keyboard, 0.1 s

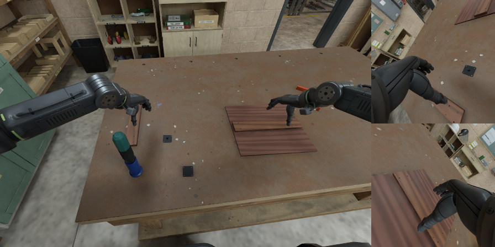R 368 480 459, 0 100 0, -46 0 89, 81, tips 13 -10 103, 18 89 104, 3 90 105, -11 90 102, -24 88 86. L -164 455 433, 0 100 0, -46 0 -89, 72, tips 13 3 105, 17 -81 105, 3 -82 106, -11 -82 102, -24 -82 89. Base. Camera 583, 0 76 65, 100 0 0

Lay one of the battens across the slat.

L> a5 f1 s1 e4
